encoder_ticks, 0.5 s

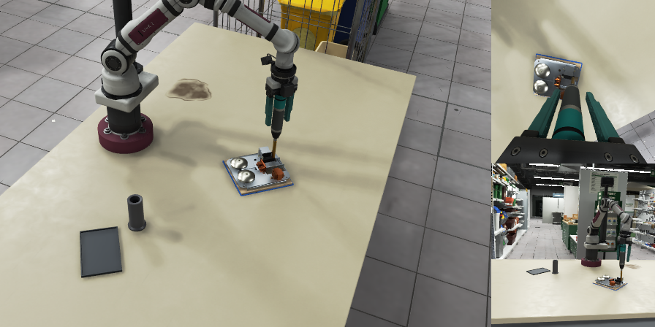R joints -11 37 80 -22 73 33, 465 84 928, 2 -1 -100, 67 75 0, 51. Camera 786 -1160 1820, -24 73 -64, 93 36 7
1926,2470,2956,1802,2880,2419,51

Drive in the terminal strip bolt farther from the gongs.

1926,2468,2960,1803,2878,2418,47
